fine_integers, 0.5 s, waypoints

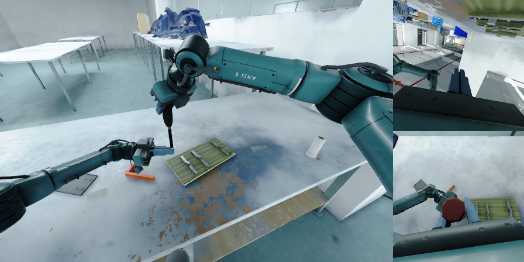R 551 47 1089, 50 40 -77, 63 -78 0, 30. L 541 45 917, -9 -100 0, 100 -9 0, 2. Base. Camera 117 -9 1299, 82 -8 -57, -10 -99 0
55080,4730,108933,-26031,-9185,-9402,2955,54061,4491,91711,12722,11657,-12808,162,0,0,0

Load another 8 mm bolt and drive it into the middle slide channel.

55042,4718,109016,-26031,-9185,-9407,103,54224,4494,92123,12724,11653,-12805,531,-1,6,-2
